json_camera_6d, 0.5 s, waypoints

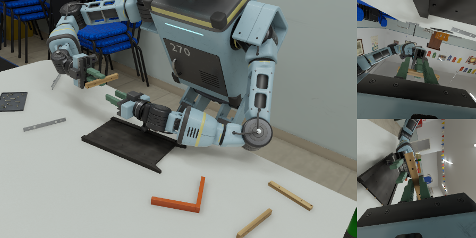R -264 -134 1265, 78 37 -50, 11 -87 -49, 15. L -225 -80 1285, -78 -37 51, -62 35 -70, 34. Base. Camera 1461, 8 -86 -50
{"right": {"position": [-0.264, -0.134, 1.265], "rotation": [0.613, -0.329, 0.718, 0.105, -0.867, -0.487], "gripper": 0.015}, "left": {"position": [-0.225, -0.080, 1.285], "rotation": [-0.082, 0.863, 0.498, -0.619, 0.347, -0.705], "gripper": 0.034}, "base": [0.000, 0.000, 0.000]}

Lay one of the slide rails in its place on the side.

{"right": {"position": [-0.254, -0.116, 1.258], "rotation": [0.440, 0.031, 0.897, 0.495, -0.842, -0.214], "gripper": 0.000}, "left": {"position": [-0.164, -0.056, 1.252], "rotation": [-0.070, 0.956, 0.286, -0.624, 0.182, -0.760], "gripper": 0.034}, "base": [0.000, 0.000, 0.000]}
